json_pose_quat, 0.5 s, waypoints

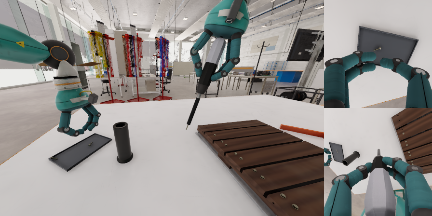R 483 -145 245, 1 26 -97, -29 -92 -25, 18, tips 0 -18 144, 12 16 146, -12 19 146. L 531 227 55, -1 -7 -100, -94 33 -1, 7, tips 0 12 130, 12 -11 130, -12 -11 131. Base. Head -4 20. Camera 197 -7 256, 94 -7 -34, -8 -100 0
{"right": {"position": [0.483, -0.145, 0.245], "rotation": [0.129, -0.981, 0.148, 0.012], "gripper": 0.018, "thumb": [0.000, -0.018, 0.144], "index": [0.012, 0.016, 0.146], "middle": [-0.012, 0.019, 0.146]}, "left": {"position": [0.531, 0.227, 0.055], "rotation": [0.024, 0.579, -0.814, 0.024], "gripper": 0.007, "thumb": [0.000, 0.012, 0.130], "index": [0.012, -0.011, 0.130], "middle": [-0.012, -0.011, 0.131]}, "base": [0.000, 0.000, 0.000], "head": [-0.076, 0.348]}

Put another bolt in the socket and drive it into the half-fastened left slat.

{"right": {"position": [0.514, -0.207, 0.233], "rotation": [0.007, -1.000, 0.007, -0.012], "gripper": 0.004, "thumb": [0.000, 0.009, 0.130], "index": [0.012, -0.006, 0.136], "middle": [-0.012, -0.004, 0.135]}, "left": {"position": [0.544, 0.234, 0.047], "rotation": [-0.002, 0.527, -0.850, 0.000], "gripper": 0.006, "thumb": [0.000, 0.013, 0.130], "index": [0.012, -0.012, 0.130], "middle": [-0.012, -0.012, 0.131]}, "head": [-0.074, 0.348]}
